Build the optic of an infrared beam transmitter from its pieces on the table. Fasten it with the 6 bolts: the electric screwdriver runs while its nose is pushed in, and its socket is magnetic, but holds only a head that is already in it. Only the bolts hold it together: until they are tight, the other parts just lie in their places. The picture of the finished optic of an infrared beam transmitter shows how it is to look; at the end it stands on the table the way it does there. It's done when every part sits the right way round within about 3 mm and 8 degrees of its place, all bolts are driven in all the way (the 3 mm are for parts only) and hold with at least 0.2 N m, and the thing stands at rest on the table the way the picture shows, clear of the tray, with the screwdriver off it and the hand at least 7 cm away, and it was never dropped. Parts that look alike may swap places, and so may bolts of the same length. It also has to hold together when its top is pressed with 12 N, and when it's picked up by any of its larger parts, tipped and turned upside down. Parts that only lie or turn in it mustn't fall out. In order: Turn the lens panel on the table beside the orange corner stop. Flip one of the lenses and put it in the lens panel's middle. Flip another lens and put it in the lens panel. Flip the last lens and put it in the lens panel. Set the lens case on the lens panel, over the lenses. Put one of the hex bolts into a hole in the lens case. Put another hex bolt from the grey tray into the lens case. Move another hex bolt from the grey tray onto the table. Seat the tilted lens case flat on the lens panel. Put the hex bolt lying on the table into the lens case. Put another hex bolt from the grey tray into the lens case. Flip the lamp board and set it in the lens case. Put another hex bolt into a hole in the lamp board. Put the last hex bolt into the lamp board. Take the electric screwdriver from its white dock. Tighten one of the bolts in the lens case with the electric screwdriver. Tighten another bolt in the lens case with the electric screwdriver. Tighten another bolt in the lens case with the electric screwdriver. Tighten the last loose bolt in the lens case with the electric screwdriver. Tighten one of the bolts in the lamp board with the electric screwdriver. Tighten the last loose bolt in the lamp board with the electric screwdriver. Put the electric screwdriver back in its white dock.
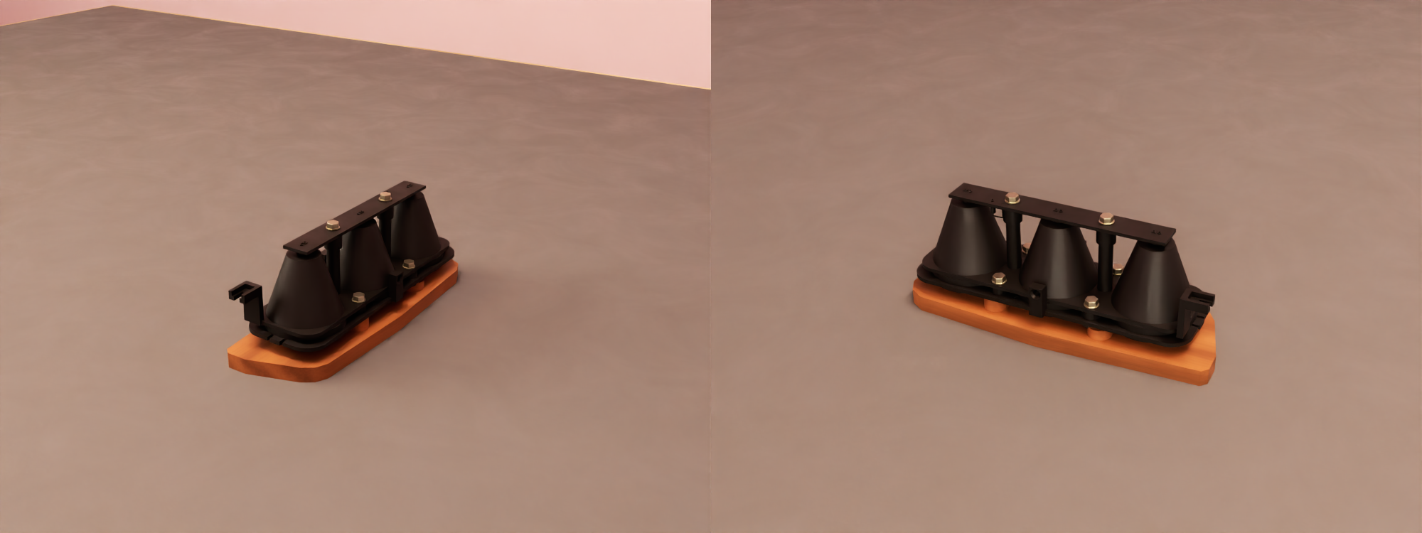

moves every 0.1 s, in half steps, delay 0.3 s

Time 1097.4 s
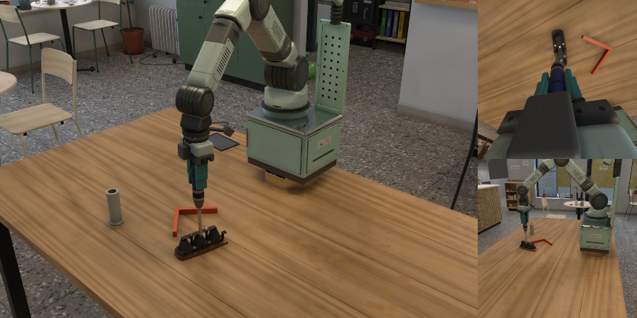C527 R469669547498600499446500584031e503561604

hold
hold
hold
hold
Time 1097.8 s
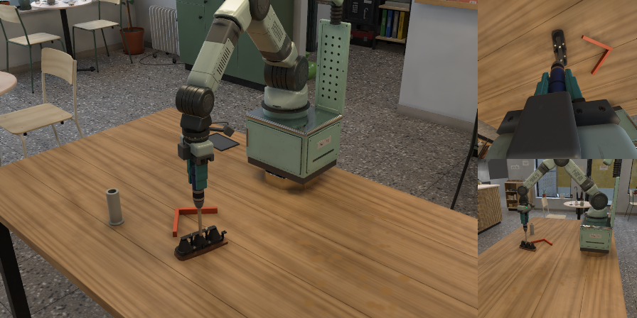C527 R469669547498600499446500584031e503561604

hold
hold
hold
hold
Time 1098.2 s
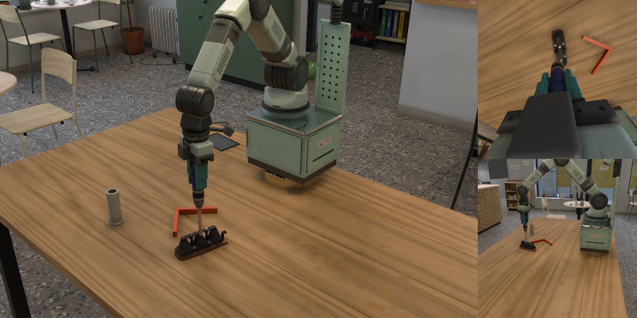C527 R469669547498600499446500584031e503561604

hold
hold
hold
hold
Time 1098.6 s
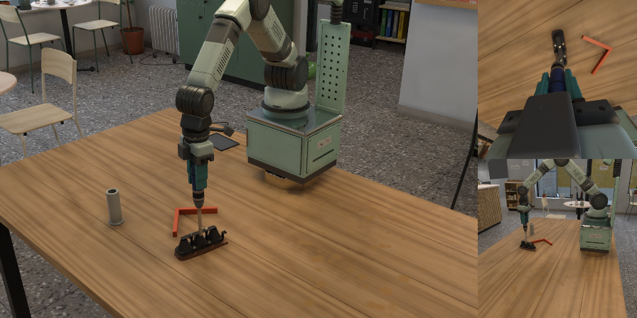C527 R469669547498600499446500584031e503561604

hold
hold
hold
hold
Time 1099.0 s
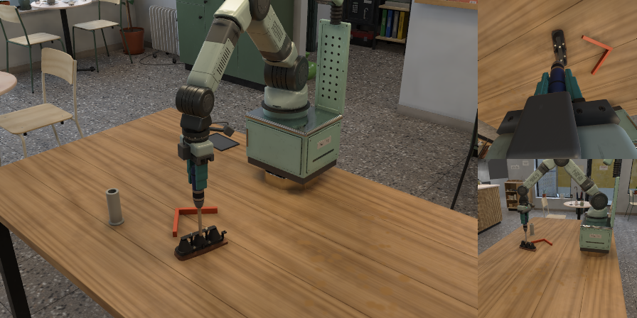C527 R469669547498600499446500584031e503561604

hold
hold
hold
hold
